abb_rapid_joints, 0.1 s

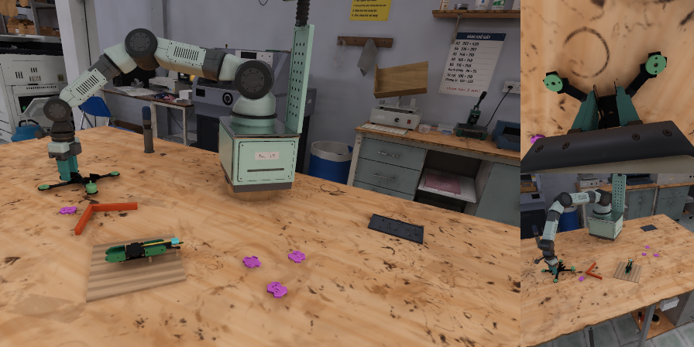R joints 25 75 29 64 -39 49 -151, 602 -140 792, 0 0 -100, -32 -95 0, 32. Camera 286 953 1220, -29 -88 -37, -96 29 7
MoveAbsJ [24.9,75.0,29.5,64.4,-38.9,49.5,-150.6], vmax, fine, tool0;
g_MoveTo 31.6;

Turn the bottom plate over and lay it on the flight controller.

MoveAbsJ [23.5,69.6,28.4,69.8,-39.7,47.8,-146.5], vmax, fine, tool0;
g_MoveTo 0.0;
